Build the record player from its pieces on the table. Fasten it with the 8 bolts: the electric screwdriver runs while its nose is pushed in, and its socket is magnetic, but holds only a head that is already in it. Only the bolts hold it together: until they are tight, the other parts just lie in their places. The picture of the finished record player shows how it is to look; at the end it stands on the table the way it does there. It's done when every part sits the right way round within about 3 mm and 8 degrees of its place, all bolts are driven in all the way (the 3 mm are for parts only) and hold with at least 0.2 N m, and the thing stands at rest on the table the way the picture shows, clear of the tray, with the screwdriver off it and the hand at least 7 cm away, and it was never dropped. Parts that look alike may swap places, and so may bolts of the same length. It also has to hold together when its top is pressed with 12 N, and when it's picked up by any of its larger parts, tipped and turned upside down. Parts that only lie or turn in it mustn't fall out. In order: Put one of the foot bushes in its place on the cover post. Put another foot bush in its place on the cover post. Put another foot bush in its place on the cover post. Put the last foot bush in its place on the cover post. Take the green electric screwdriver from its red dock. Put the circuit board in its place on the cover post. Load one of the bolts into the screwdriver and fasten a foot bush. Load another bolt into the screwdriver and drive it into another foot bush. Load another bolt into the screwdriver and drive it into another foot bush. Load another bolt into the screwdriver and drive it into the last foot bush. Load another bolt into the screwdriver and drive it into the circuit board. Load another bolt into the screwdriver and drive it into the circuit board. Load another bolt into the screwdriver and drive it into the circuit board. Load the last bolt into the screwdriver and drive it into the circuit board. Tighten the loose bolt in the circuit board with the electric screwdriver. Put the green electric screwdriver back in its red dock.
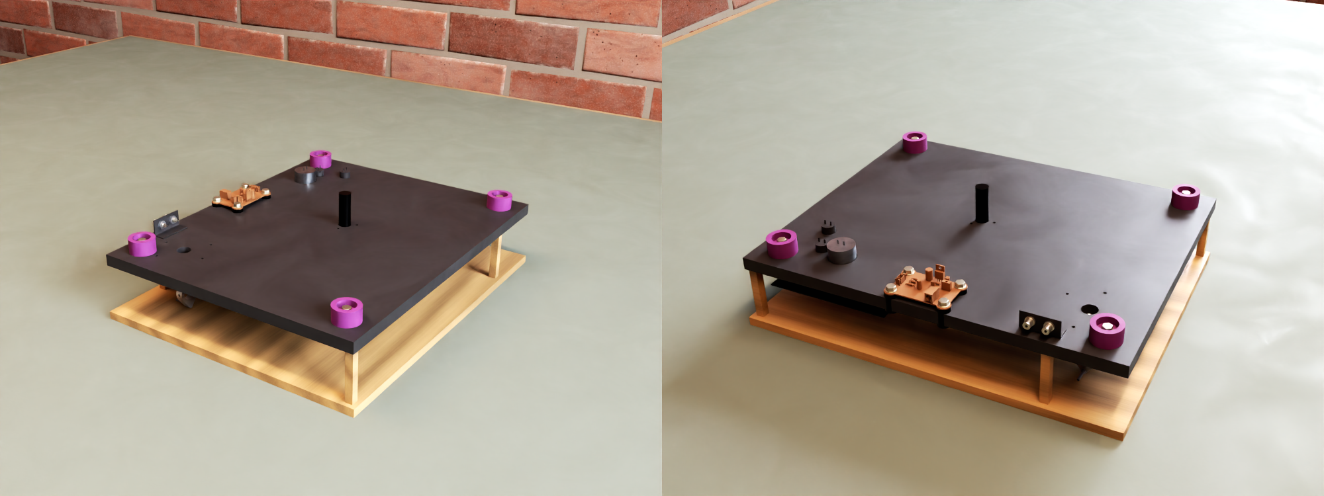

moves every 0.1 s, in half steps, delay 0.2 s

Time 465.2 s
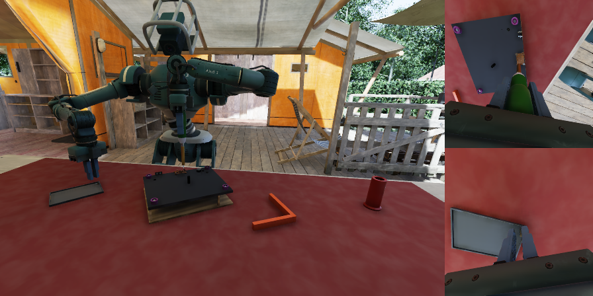C518 R380589425500600500540500592012e326530477 L463544425501600500494500600034e536501438

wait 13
L501500498
L504502498
L508506498
L508508498
L508508498
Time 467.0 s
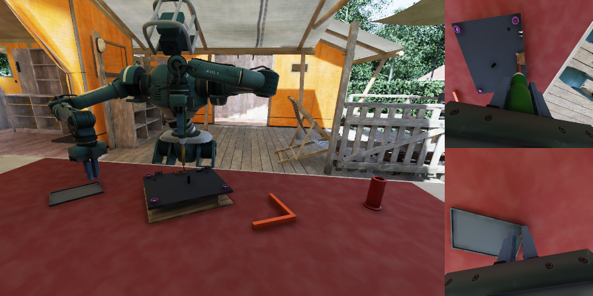C518 R380589425500600500540500592012e326530477 L464545425501600500494500600034e536502438

L506508499
L503508499
L500506500
L500504500
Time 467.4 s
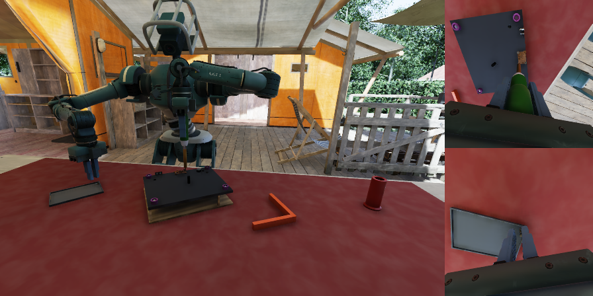C518 R380589425500600500540500592012e326530477 L465547425501600500494500600034e538503439

L500504500
L500504500
L500504500
L500498500
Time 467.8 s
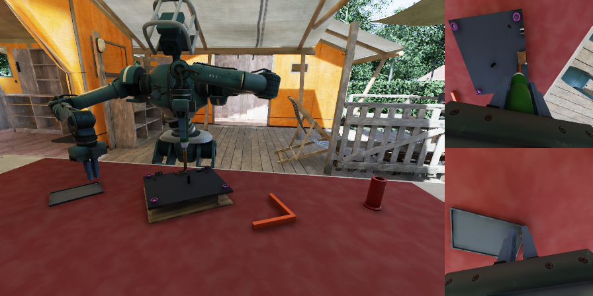C518 R380588425500600500540500592012e326530477 L465548424501600500494500600034e538503439

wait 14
L500500500
L499504502
L500508504
L500510504
L498510503
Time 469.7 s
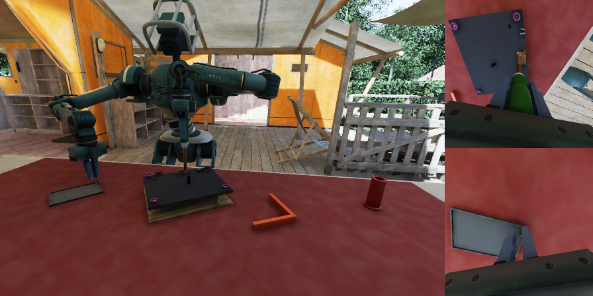C518 R380588425500600500540500592012e326530477 L465548425502600499494501600034e538504439

L499508502
L500508500
hold
L500502500
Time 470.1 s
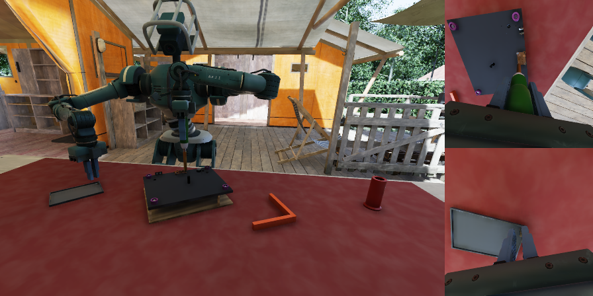C518 R380589425500600500540500592012e326530477 L465550425501600500494500600034e538504439

L500504500
L500508500
hold
hold
L500506500
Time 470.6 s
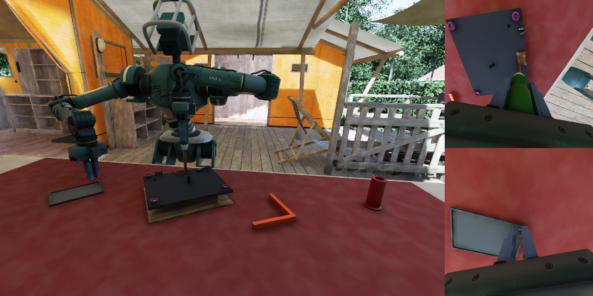C518 R380588425500600500540500592012e326530477 L465550425501600500494501600034e538505439

L500508500
hold
hold
L500508500
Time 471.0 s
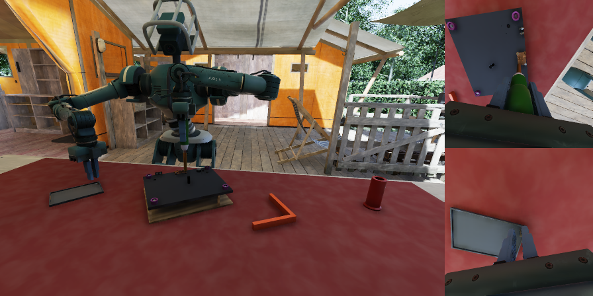C518 R380588425500600500540500592012e326530477 L465550425501600500494501600034e538505439

hold
hold
hold
L500508500
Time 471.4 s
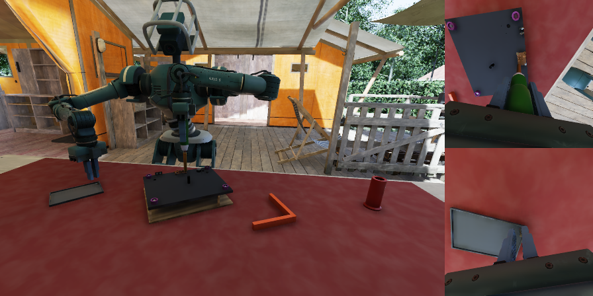C518 R380588425500600500540500592012e326530477 L465550425501600499494501600034e538505439

hold
hold
hold
hold
